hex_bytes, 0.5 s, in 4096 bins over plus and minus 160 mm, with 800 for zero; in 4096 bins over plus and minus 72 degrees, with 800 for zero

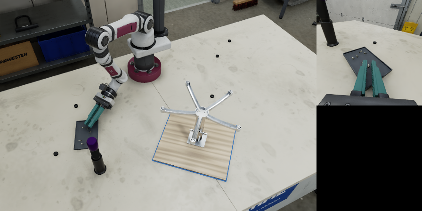R -295 986 761, -50 36 -78, -84 0 54, 11. Camera 1014, 0 75 66, 100 0 0

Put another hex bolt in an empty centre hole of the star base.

7A28018468567F67D6DD9
